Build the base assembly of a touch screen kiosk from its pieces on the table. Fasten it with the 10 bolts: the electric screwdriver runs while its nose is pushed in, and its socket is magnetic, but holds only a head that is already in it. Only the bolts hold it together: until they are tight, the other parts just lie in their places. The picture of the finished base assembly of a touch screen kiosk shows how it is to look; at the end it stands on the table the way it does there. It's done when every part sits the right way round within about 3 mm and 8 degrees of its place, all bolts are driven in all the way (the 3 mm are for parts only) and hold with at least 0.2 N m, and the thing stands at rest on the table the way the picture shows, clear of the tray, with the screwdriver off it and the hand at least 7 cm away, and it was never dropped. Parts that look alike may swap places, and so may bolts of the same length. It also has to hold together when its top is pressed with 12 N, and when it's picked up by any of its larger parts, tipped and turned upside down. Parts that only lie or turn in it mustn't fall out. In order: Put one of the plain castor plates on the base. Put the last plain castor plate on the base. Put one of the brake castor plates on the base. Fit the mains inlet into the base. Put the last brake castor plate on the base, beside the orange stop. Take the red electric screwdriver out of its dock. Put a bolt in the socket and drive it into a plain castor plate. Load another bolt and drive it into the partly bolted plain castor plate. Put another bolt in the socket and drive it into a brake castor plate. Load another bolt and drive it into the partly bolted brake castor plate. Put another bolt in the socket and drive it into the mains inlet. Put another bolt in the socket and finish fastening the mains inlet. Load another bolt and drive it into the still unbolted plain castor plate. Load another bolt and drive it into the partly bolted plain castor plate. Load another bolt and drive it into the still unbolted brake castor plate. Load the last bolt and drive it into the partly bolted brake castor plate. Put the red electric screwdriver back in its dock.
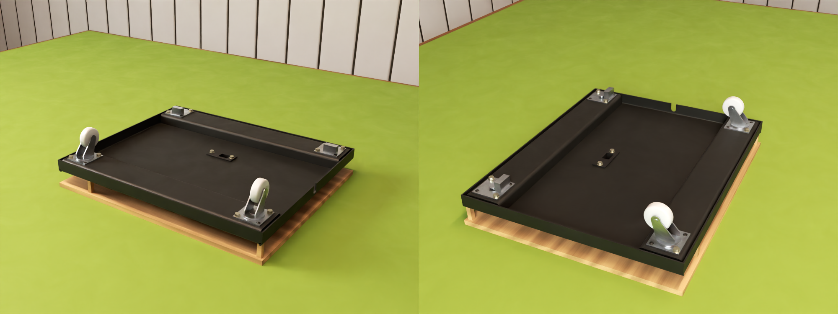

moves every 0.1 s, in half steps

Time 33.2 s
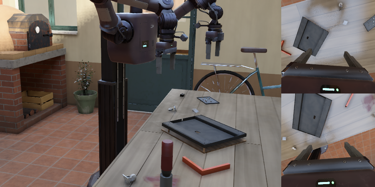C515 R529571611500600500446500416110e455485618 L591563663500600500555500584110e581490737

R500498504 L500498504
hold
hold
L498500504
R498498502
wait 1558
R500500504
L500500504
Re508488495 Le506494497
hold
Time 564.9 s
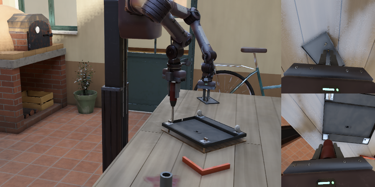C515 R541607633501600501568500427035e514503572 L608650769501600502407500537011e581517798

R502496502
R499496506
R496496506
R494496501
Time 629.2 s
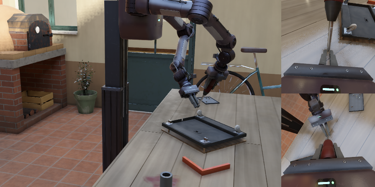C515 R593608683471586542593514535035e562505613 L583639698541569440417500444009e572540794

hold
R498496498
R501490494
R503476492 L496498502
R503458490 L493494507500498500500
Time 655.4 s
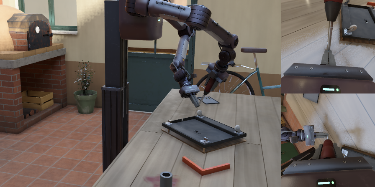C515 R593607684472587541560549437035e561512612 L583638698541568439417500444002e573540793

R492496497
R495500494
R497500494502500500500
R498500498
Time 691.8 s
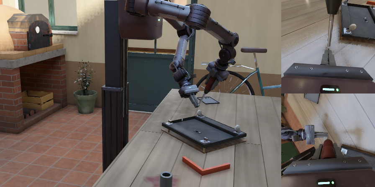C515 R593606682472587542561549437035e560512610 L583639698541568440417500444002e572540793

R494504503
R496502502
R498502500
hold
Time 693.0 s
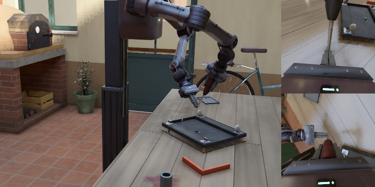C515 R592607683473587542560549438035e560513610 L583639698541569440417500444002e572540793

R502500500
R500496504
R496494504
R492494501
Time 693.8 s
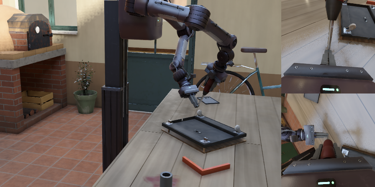C515 R592608683473586542561550438035e560512610 L582639698541569440417500444002e572540794

R500500502502488496500
R498500504512456479500
R496498504523426464500
R496498502528414458500e513470515
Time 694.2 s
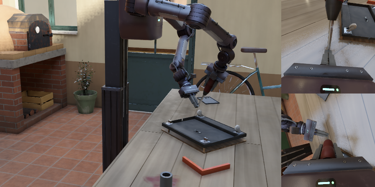C515 R593608683473586542583544464035e561510611 L583639698541569440417500444002e572540794

R496498502528414458500
R496498500528414458500
R496498500525424464500
R498496500514456481500
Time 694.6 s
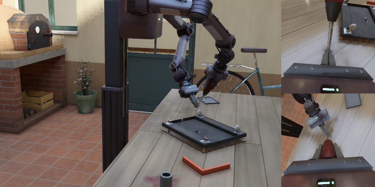C515 R592608683472586542594516529035e562504613 L583639698541568440417500444001e572539793

R496496500504486494500
hold
hold
hold
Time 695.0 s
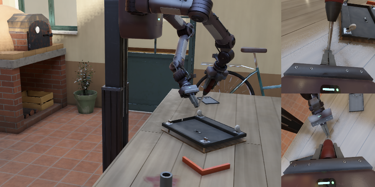C515 R592608683472586542593513535035e563503613 L583639698541568440417500444002e572539793

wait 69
L498500498500500500514
L498500498500500500508
hold
hold
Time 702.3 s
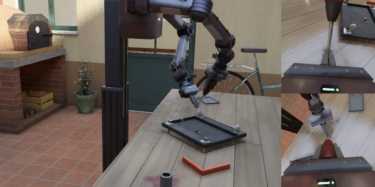C515 R592608683472587542593513535035e563503613 L583639698541568440417500444002e572539793

hold
L498498500
hold
R501492494
R503484490500502500500
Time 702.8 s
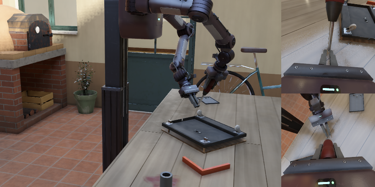C515 R592607683472586542593513535035e563503613 L583639698541568440417500444009e572539793

R508478479498506500500 L496496506500498500500
R515474463494512499500 L493492513500496502500
R523472444490520499500 L496490528498484506500
R524474426488528499500 L502490546495470512500
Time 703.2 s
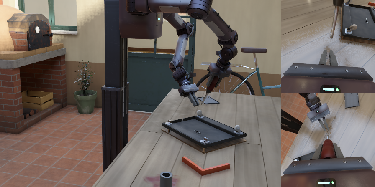C515 R596603675476588540596514526035e560499609 L582637701543569441420498439009e570538796

R525480412484534501500 L515494563492454519500
R528484404480538500500 L528498573490438525500
R532484404480542500500 L532500579488428529500
R532486404480542500500e482482476 L535502585487424531500
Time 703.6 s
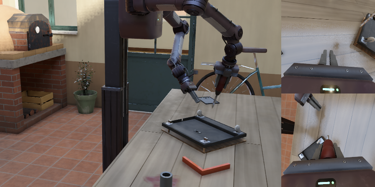C515 R603599655487593533599516495035e555496600 L588637717552574457456480412009e565535804

R530486402480540498500 L535504585487424533500e488472529
R526486402480540498500 L535506585487424531500
R528484402480542498500 L537506585487424531500
R528488402480542500500 L531508583487424533500
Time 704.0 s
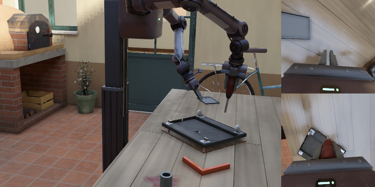C515 R610597634496598521592512462035e551492595 L596639736551584479517467407009e561529810

R532486404480540500500 L531502583487422533500
R530488404480540500500 L527504583487422533500
R525494414482536498500 L525504582487422531500
R520502429484530499500 L525504580487424531500
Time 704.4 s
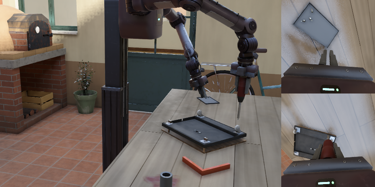C515 R617595613500600507576505435035e551492595 L603640754536593496572470437009e559523814

R512516449488522499500 L526504576485424533500
R506528470492514499500 L528502577487424533500e517496491
R501534486 L524504574487426533500
R498530498 L521508566488432529500
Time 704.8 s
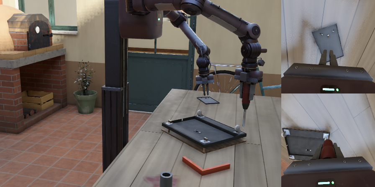C515 R620601605501600501568500426035e553496597 L609641771513599500599487490009e561522813

R494520501 L514516549492448523500
R494508501 L509522531495466516500
R494502499 L505522516497482508500
L499518506
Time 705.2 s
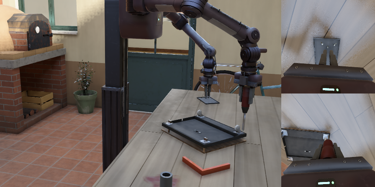C515 R620605605501600500568500427035e553498598 L612646780500600497598500519009e564526810

L498510498
hold
hold
hold
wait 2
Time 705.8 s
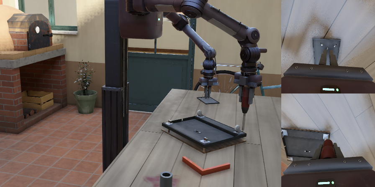C515 R619605605501600501568500427035e553498598 L612647779500600497598500519009e564527809

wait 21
L496498500500502500500
R496502500 L494500499500508500500
R496504500 L492502499500512498500
R496502500 L492508497500510498500
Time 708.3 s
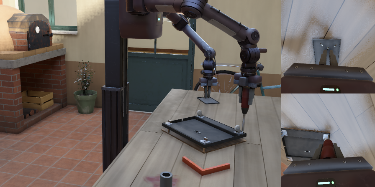C515 R619606605501600501568500427035e553499598 L612648779501600497599500514009e564527810

R498500500 L492510499500506500500
R498500498 L496508498
L498504498
R496498502 L498502498
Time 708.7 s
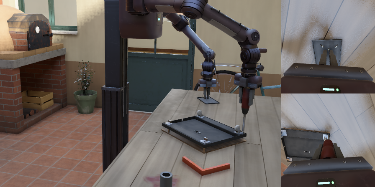C515 R620606605501600501568500427035e554499598 L611650779500600497599500512009e564528809

R494498501 L498502500
R492498499
hold
R496496496
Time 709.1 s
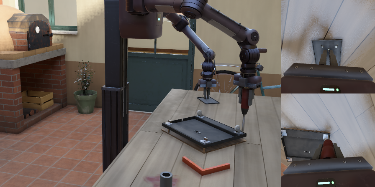C515 R619606605501600501568500427035e553499597 L611650779500600497599500512009e564528809

hold
R500496498
R500498502
R498498504
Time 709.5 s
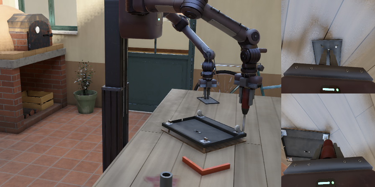C515 R620606605501600501568500427035e554499598 L611650779500600497599500512009e564528809

R494498505
R492498501
R492496497
R495498494
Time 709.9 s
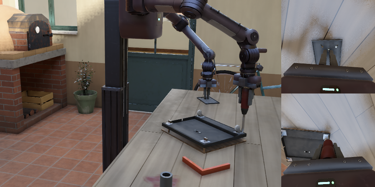C515 R619606605501600500568499427035e553499597 L611650779500600497599500512009e564528809

R499498494
R502498498
R502496500
R498496502
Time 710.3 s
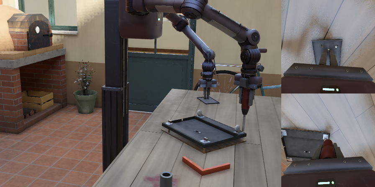C515 R620606605500600501568500427035e554500598 L611650779500600497599500512009e564528809

R496498500
R496498500
R496498500
R496498500
hold
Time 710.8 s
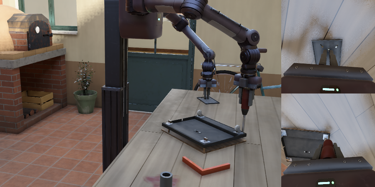C515 R619607605501600501568500427035e553500598 L611650779500600497599500512009e564528809

hold
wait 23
L496500500500500500503
R496500500 L496500500500500500503
R496502500 L496500500500500500503
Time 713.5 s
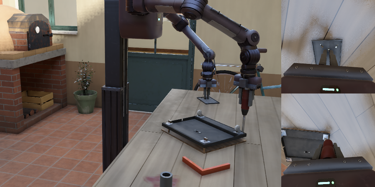C515 R619607605501600501568500427035e553500598 L611650779500600497599500512009e564528809

R496504500 L496500500500500500503
R496506498 L496500500500500500503
R496510498 L496500500500500500495
R496510498
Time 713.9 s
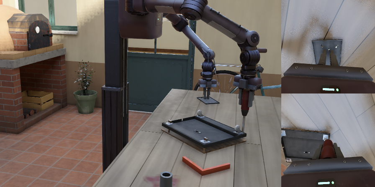C515 R619608605501600501568500427035e554501598 L611650779501600497599500512012e564528809

hold
hold
L500500498500500500495
R496506500
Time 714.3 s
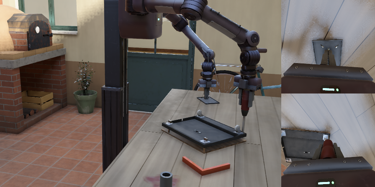C515 R619608605501600501568500427035e554501599 L611650779500600497599500512002e564528809

hold
hold
hold
R496506500
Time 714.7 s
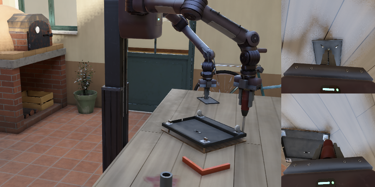C515 R620608605501600501568500427035e554501599 L611650779500600497599500512002e564528809

hold
hold
R496506500
hold
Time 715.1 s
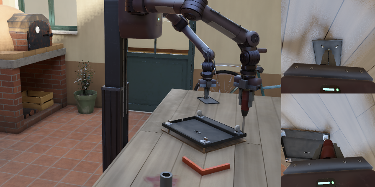C515 R619608605501600501568500427035e554501599 L611650779500600497599500512002e564528809

hold
hold
R496506498
hold
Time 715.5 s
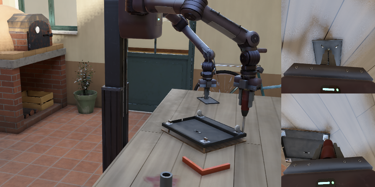C515 R620608605501600501568500427035e554501599 L611650779500600497599500512002e564528809

hold
R496506500
hold
hold
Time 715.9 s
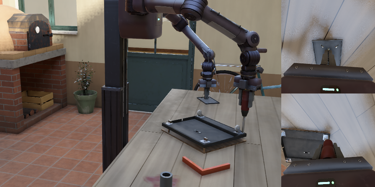C515 R620609605501600501568500427035e554501599 L611650779500600497599500512002e564528809

hold
R496506500
hold
hold
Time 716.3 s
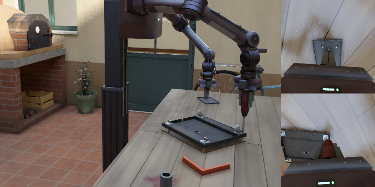C515 R620609605501600501568500427035e554501599 L611650779500600497599500512002e564528809

R496506500
hold
R496506500
hold
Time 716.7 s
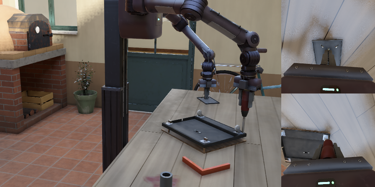C515 R620609605501600501569500427035e554501599 L611650779500600497599500512002e564528809

R496506500
hold
hold
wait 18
R496504500 L500494498
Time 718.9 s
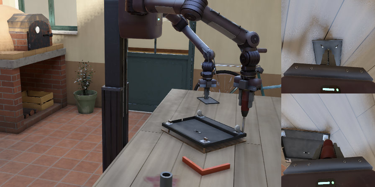C515 R620609605501600501568500427035e554501599 L611650779500600497599500511002e564528809

R494500499 L500488498
R494490499 L499478494502506496500
R494482499e502486502 L493470485502512494500
R494466501 L486468473505526490500
